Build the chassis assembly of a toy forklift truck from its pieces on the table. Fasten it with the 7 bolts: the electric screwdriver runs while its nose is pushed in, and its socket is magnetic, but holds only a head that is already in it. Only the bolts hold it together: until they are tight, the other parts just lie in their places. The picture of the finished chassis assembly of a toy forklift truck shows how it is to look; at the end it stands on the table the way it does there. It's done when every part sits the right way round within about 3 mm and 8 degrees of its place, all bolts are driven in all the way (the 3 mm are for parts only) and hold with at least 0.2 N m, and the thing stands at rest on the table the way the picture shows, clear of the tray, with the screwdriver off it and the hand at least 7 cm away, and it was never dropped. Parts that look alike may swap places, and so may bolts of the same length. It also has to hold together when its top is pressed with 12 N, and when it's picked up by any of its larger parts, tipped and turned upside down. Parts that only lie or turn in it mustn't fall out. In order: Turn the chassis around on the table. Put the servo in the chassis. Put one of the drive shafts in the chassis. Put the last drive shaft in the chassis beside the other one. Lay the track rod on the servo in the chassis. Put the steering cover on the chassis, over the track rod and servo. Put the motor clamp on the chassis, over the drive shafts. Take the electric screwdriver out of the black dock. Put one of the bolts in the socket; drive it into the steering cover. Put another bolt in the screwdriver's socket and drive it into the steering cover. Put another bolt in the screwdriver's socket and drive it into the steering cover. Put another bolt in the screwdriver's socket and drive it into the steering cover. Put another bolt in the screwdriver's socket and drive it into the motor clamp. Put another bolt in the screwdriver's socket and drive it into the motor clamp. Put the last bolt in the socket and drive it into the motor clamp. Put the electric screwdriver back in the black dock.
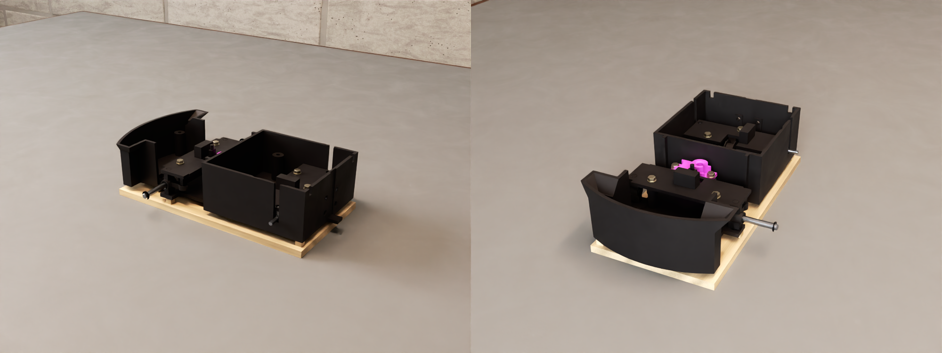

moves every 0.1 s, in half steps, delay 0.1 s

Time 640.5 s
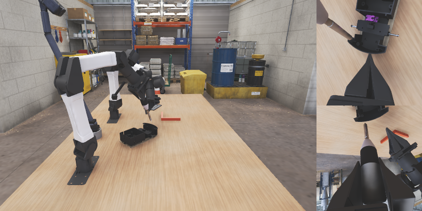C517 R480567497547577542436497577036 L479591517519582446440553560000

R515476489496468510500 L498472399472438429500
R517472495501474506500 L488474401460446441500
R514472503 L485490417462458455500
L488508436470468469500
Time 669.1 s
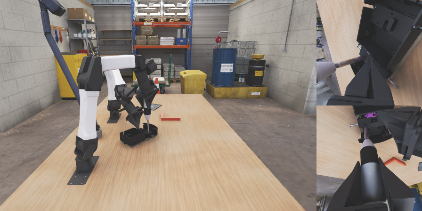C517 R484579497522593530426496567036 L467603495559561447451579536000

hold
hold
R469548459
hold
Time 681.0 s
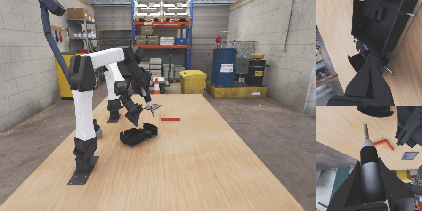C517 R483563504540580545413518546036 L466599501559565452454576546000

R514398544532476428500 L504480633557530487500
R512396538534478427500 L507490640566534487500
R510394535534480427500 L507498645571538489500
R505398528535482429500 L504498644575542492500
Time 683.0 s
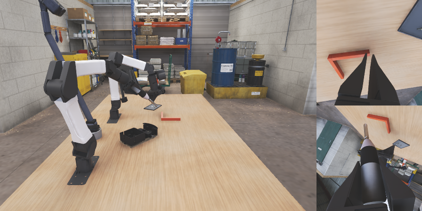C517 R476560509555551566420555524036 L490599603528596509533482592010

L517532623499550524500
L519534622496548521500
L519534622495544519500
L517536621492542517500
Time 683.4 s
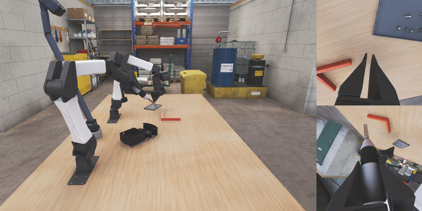C517 R476560509555551566420555524036 L492603620520598507548484586010

L512538621491538515500
L513544618488534514500
L512550615488528512500
L513550601
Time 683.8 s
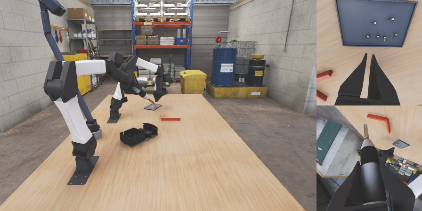C517 R476560509555551566420555524036 L495609643514599504560489579010

L511544578
L509532553
hold
hold
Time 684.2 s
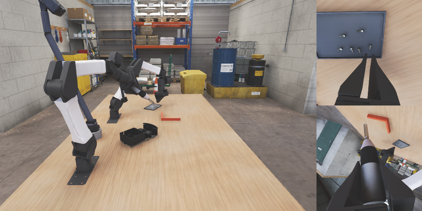C517 R476560509555551566420555524036 L497613654512599502563491577010

L501510497
hold
hold
hold
hold
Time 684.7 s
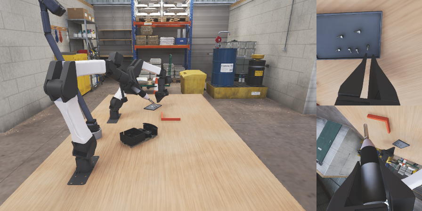C517 R476560509555551566420555524036 L497613654512599501565491575010

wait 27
L502516495
L508530492493496499500
L514546487492492497500
L513554484492490497500
L509560481492490497500
L505558481491492499500
L504550483
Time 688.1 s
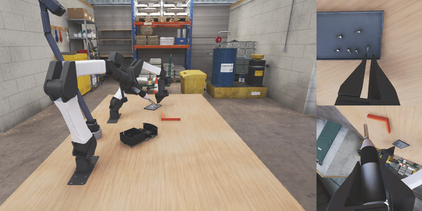C517 R476560509555551566420555524036 L497615654513599501563491577010

hold
hold
L508530488
hold
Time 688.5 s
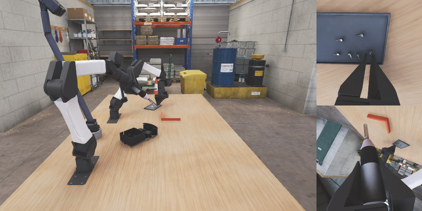C517 R476560509555551566420555524036 L497618653513599500562492578010

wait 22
L507520491495500498500
L512504497498500494500
L516494502501500491500
L517494504
L519494505501500491500
L519494505500500489500
L517494504501500491500
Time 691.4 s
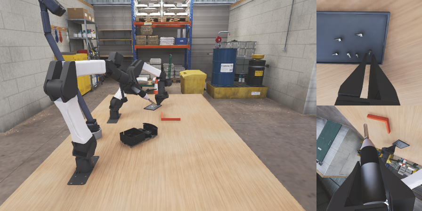C517 R476560509555551566420555524036 L498618653514599501562491578010

L510494502500500496500
L504494500501500497500
L503494501
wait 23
L507494501500500496500
L512494502501500493500
L516494502501500491500
L519496503
L519496503500500489500
L520494502
L514496503501500491500
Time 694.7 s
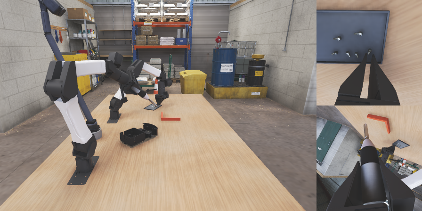C517 R476560509555551566420555524036 L498618653515599501561490578010

L507496501501500497500
L503496501
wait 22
L502506499498500501500
L499518498497500503500
L498526496495500504500
L498528496
L498530496493500505500
L498532496
L498530496
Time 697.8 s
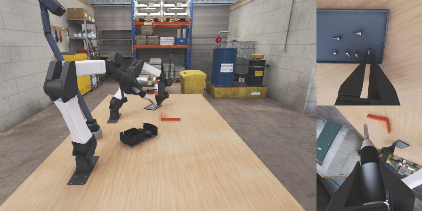C517 R476560509555551566420555524036 L498619653515599500561491578010

L500526496495500504500
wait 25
L499522498497500503497
L504508498498500501500
L504500500501500497500
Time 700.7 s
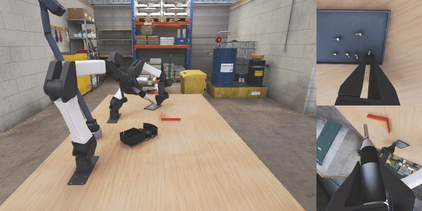C517 R476560509555551566420555524036 L498620653514599500562491578008

L504500500501500497497
L504500500
hold
hold
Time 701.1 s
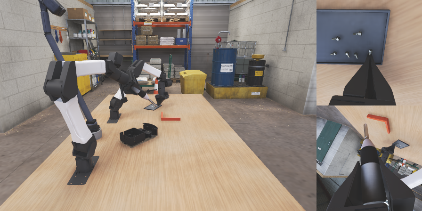C517 R476560509555551566420555524036 L498619653515599500562491578001

hold
L502502499500500500505
hold
hold
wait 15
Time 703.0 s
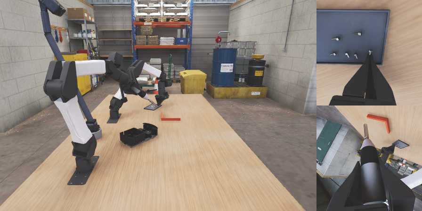C517 R476560509555551566420555524036 L498619653515599500562491578002

L504494498501500497500
L506474498499502494500
L507460497501504491500
L507454501502504488500
L509456505
L511468506503502488500
L509490505502502488500
L503514503498502494500
L500532500495502498500
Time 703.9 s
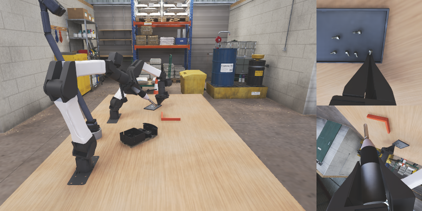C517 R476560509555551566420555524036 L498618654516599500562490578002

L499534498
L498534496494502501500
hold
hold
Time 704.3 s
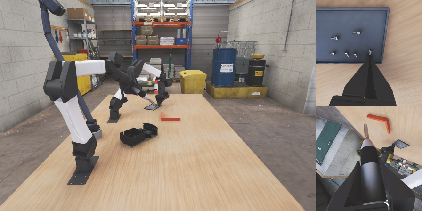C517 R476560509555551566420555524036 L498619654516599500562490578002

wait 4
L499522498496502500515
L502508499499500498508
L502498499500500500500
L500498496
hold
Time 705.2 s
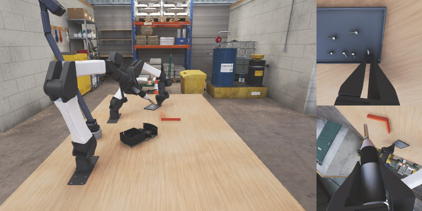C517 R476560509555551566420555524036 L499619654517599501562488578009

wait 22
L495488498
L487462499502496504500
L480448500503494507500
L482456503501494513500
L486466508501494513500
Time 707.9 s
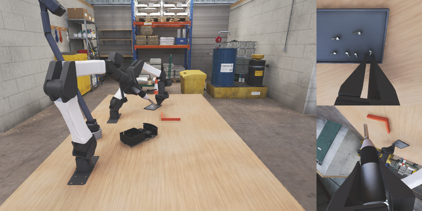C517 R476560509555551566420555524036 L498617653515599500562491578009

hold
L486494504
hold
hold
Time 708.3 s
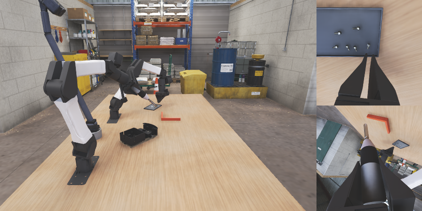C517 R476560509555551566420555524036 L498613654514599501561490578009

L490508502
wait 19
L493510505501498506500
L502528504501502506500
L507548501502508504500
L507556501502510504500
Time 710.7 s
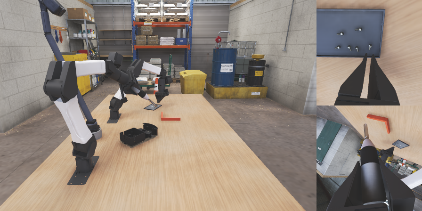C517 R476560509555551566420555524036 L498613654513599501562491578009

L503558501502508506500
L500550500
L503538501502506506500
hold
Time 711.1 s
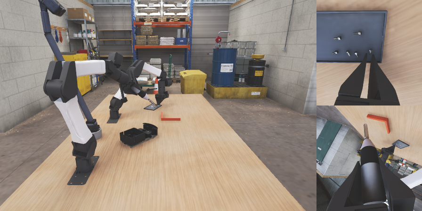C517 R476560509555551566420555524036 L498618654513599500563492577009

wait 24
L497524499501502506500
L497524497498500505500
L496526495495500504500
L495528493494500507500
L495532493
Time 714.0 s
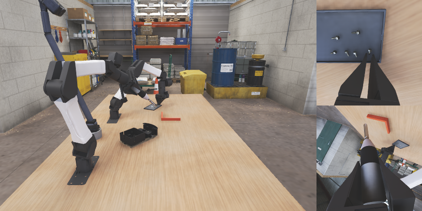C517 R476560509555551566420555524036 L498618654513599501563491577009

L495534493
L495532493494500507500
hold
hold
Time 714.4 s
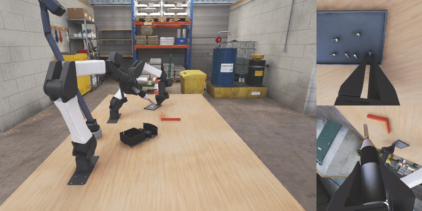C517 R476560509555551566420555524036 L498620654512599500563493577009

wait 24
L498524494495500504497
L499514498497500503500
L502500499500500500497
L504496500
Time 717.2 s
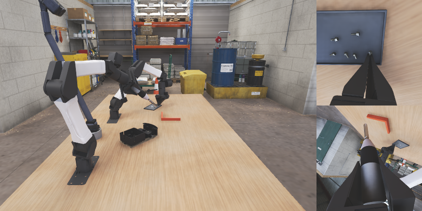C517 R476560509555551566420555524036 L498620654512599500563492577001

L504496500
hold
hold
L504496500500500500505
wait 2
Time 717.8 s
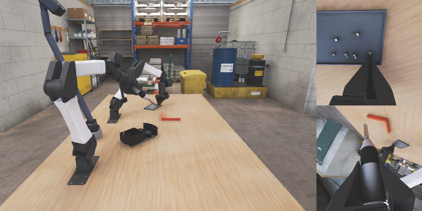C517 R476560509555551566420555524036 L498619654512599500564492577002

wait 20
L504490498499498498500
L502472488497494497500
L503454477493488494500
L511442459488482492500
L525428442484474487500
L543418417481468482500
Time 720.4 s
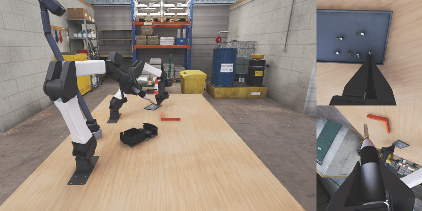C517 R476560509555551566420555524036 L498618652511599497560495580002

L557412393476462480500
L562416376472458481500
L560422366467456484500
L551430363464454487500
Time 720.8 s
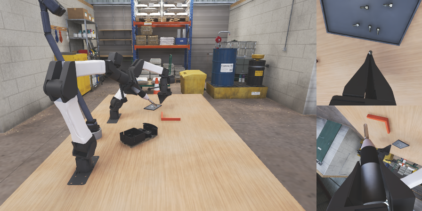C517 R476560509555551566420555524036 L505611639518598491548499588002

L540436359461452490500
L532442354459452496500
L527446348456452499500
L520450342454454504500
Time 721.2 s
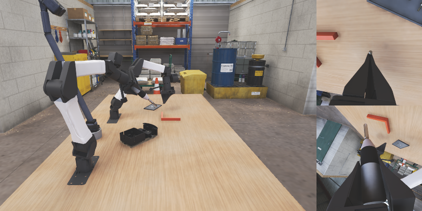C517 R476560509555551566420555524036 L512606619524595478530514594002

L512452339452454510500
L506454341452456514500
L504452346451456517500
L508448349452458516500
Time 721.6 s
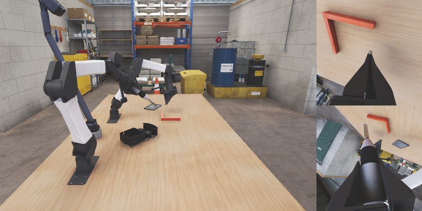C517 R476560509555551566420555524036 L515602598524591465512533594002

L510442350452458516500
L509440348453458518500
L507438347452460520500
L499436348453460522500
